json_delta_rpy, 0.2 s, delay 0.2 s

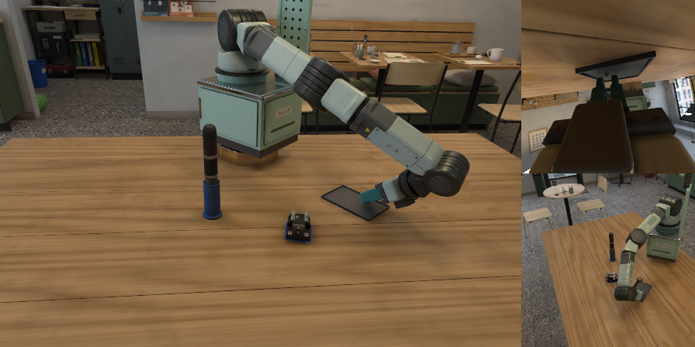R 37 438 27, -20 -75 -63, 97 -26 0, 14. Camera 868 742 508, -70 -56 -45, -63 77 3

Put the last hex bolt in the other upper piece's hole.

{"arm": {"position": {"x": -0.6, "y": -0.8, "z": -1.3}}}
